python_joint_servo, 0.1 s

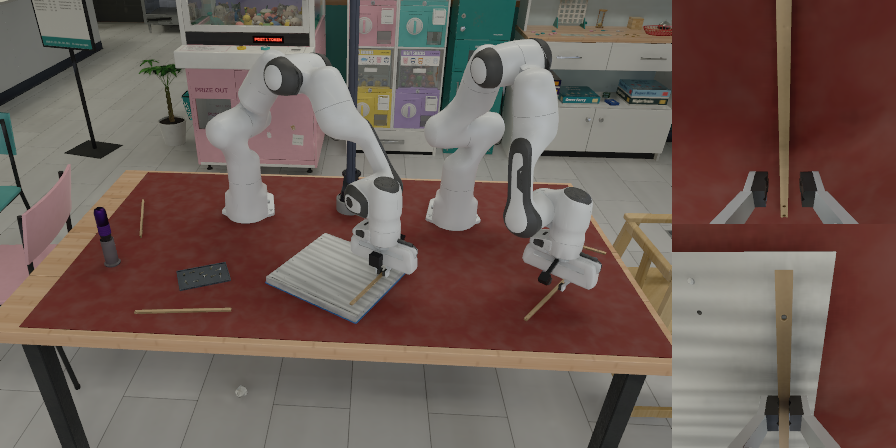R joints 62 37 -10 114 12 31 74, 437 112 44, 0 0 -100, 51 86 0, 8. L joints -14 23 -14 143 20 16 -86, 452 596 36, 0 0 -100, -64 -77 0, 26. Camera 1731 66 973, -86 -6 -51, -7 100 0
right.servo_j([1.080, 0.638, -0.177, 1.984, 0.211, 0.535, 1.290])
right.gripper.move(0.008)
left.servo_j([-0.243, 0.404, -0.236, 2.493, 0.348, 0.274, -1.500])
left.gripper.move(0.026)

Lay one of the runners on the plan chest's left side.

right.servo_j([1.079, 0.646, -0.175, 1.980, 0.213, 0.530, 1.290])
right.gripper.move(0.000)
